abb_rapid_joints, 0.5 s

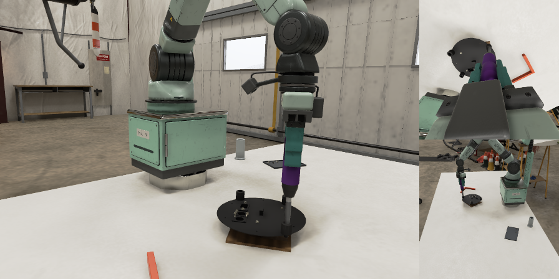R joints 15 39 12 102 -12 40 -34, 488 -85 953, 0 0 -100, 61 -80 0, 33. Camera 806 -572 1091, -74 65 -19, 66 75 2
MoveAbsJ [15.1,39.1,11.9,102.1,-11.6,40.0,-34.2], vmax, fine, tool0;
g_MoveTo 33.5;

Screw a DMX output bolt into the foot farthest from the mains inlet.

MoveAbsJ [14.9,39.5,11.7,102.5,-11.8,39.1,-33.9], vmax, fine, tool0;
g_MoveTo 0.0;
